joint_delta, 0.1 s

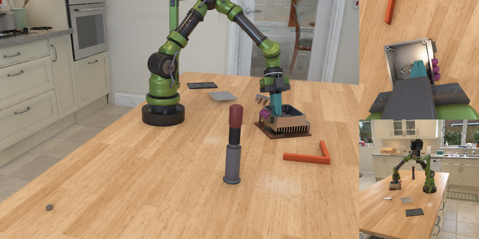R joints -55 37 -49 110 -6 43 59, 426 31 70, 20 -37 -91, -87 -49 1, 1. Camera 464 -1164 485, -30 88 -36, 95 32 0

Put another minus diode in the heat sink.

R502503501496504507504502
